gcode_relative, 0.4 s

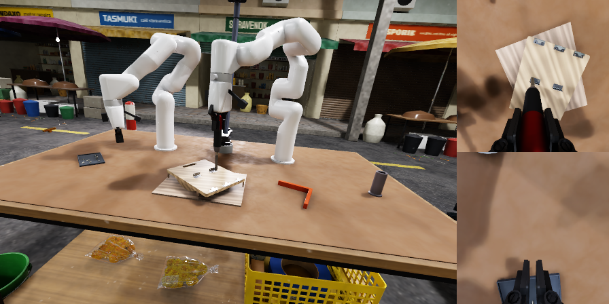R 260 -474 101, -3 6 -100, 81 59 1, 8. L 392 20 236, 1 1 -100, 93 -36 1, 30. Camera 1171 141 391, -94 -9 -32, -12 99 7

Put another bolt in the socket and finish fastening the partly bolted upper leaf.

T1 G91 G1 X0.0 Y0.0 Z0.0 A0.0 B0.0 C0.0 S9.0
T2 G91 G1 X-0.5 Y1.3 Z-4.0 A0.0 B0.0 C0.0 S15.4
